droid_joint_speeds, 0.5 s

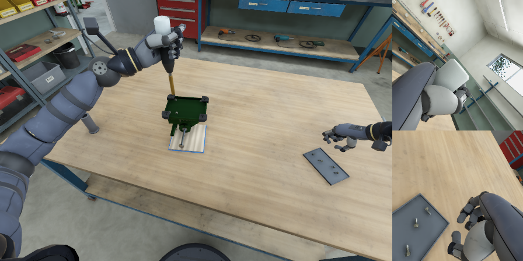R joints 50 51 -44 42 99 -64 -69, 602 -496 49, 0 0 -100, 74 67 0, 6, tips 17 32 107, 18 63 108, 6 43 74, -10 40 66, -21 39 59. L joints 48 47 -37 106 119 -20 38, 567 82 455, -8 -99 10, -98 6 -18, 0, tips 36 -62 104, 19 -34 74, 5 -35 75, -9 -29 71, -21 -27 69. Torso joints 690. Base. Head 7 50. Camera 127 9 637, 64 8 -77, 12 -99 0

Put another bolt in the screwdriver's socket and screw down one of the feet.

[0.00, 0.00, 0.00, -0.01, 0.00, 0.00, -0.01, 0.93, 0.000, 0.000, 0.000, 0.000, 0.000, 0.000, 0.000, 0.000, 0.000, 0.000, 0.000, 0.000, 0.000, 0.000, 0.000, 0.02, -0.01, -0.02, 0.00, -0.02, 0.01, 0.02, 1.00, 0.000, 0.000, 0.000, 0.000, 0.000, 0.000, 0.000, 0.000, 0.000, 0.000, 0.000, 0.000, 0.000, 0.000, 0.000, 0.000, 0.000, 0.000, 0.000, 0.00, 0.00]
